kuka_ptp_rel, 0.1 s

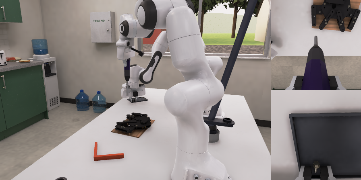R joints -48 41 35 125 -50 30 -106, 585 -438 15, 0 0 -100, -74 -67 0, 12. L joints 30 18 20 93 -7 70 51, 505 -115 358, 2 0 -100, 0 100 0, 34. Camera 17 1080 545, 33 -91 -26, -94 -34 -1

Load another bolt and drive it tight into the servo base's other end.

R: GRIP(8.4)
L: GRIP(23.9)
